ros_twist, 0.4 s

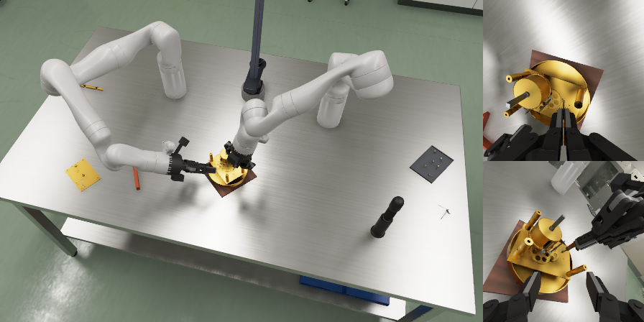R 460 -56 90, -37 82 -45, 50 58 65, 61. L 423 41 106, -11 -23 -97, 43 87 -26, 1. Camera 1139 258 1235, -54 -15 -83, -25 97 -1

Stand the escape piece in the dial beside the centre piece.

right_twist: {linear: {x: 0.000, y: 0.000, z: 0.000}, angular: {x: 0.00, y: 0.00, z: 0.00}}
right_gripper: {position: 0.061}
left_twist: {linear: {x: -0.002, y: -0.002, z: -0.004}, angular: {x: -0.01, y: -0.01, z: 0.00}}
left_gripper: {position: 0.000}
